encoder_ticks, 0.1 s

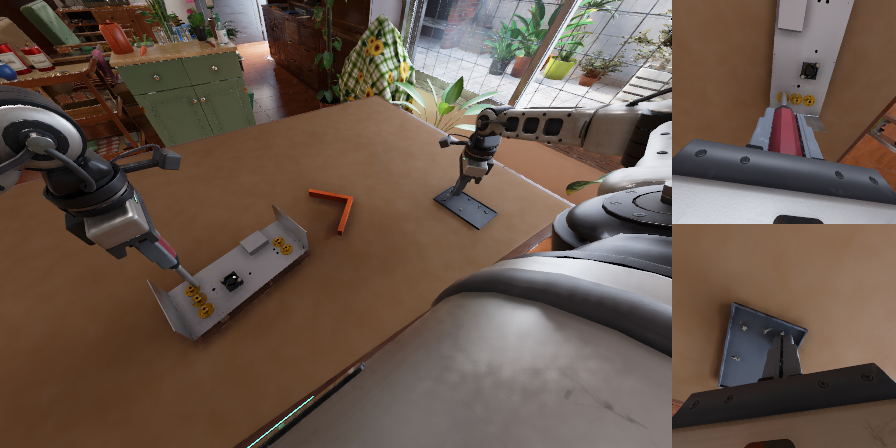R joints 57 86 -80 69 -83 68 -57, 332 -623 15, 0 0 -100, 62 -79 0, 2. L joints 85 29 -81 102 -93 97 -11, 424 86 154, 0 0 -100, -99 -12 0, 28. Torso joints 355. Base. Head -33 50. Camera 104 -42 464, 54 -35 -76, -55 -84 0
2692,3029,1143,2830,1099,2821,1401,2,3014,2383,1125,3209,990,3157,1923,28,355,0,0,2048,1672,2616

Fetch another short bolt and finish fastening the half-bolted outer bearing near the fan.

2700,3040,1151,2849,1098,2837,1406,0,3006,2385,1120,3209,983,3148,1921,0,354,0,0,2048,1673,2615
